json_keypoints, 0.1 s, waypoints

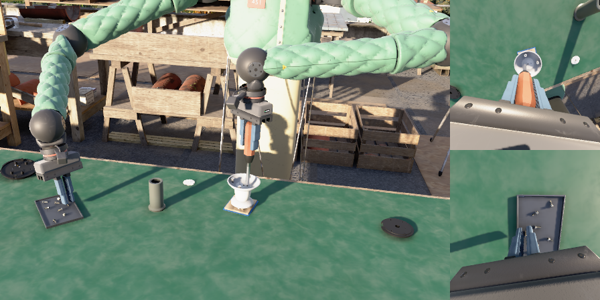R 824 -461 29, 13 21 -97, 84 -54 -1, 8. L 705 20 200, 1 0 -100, -64 -77 0, 29. Base. Camera 1753 144 668, -89 -16 -42, -19 98 3
{"right": {"points": [809.0, -486.9, 145.6, 812.6, -454.0, 29.4, 836.0, -469.0, 29.2]}, "left": {"points": [704.3, 20.1, 320.0, 689.9, 0.9, 199.9, 720.9, 38.4, 200.0]}, "base": [0.0, 0.0, 0.000]}

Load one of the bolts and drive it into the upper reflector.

{"right": {"points": [809.7, -486.2, 146.0, 812.9, -453.2, 29.8, 837.2, -468.8, 29.6]}, "left": {"points": [703.0, 17.3, 319.9, 697.4, 10.2, 199.9, 710.1, 25.7, 200.0]}, "base": [-0.2, -0.5, 0.000]}
